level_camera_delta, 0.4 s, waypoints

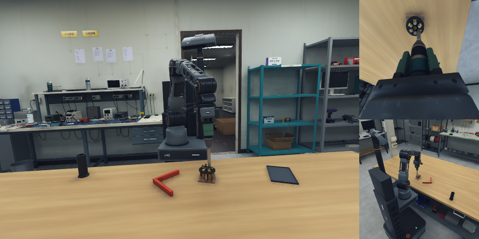R 112 165 711, 4 100 -1, 9 0 100, 35. Base. Camera 369, -1 15 99, 100 4 0

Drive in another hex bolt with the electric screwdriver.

R498522500501500501465 B500500500
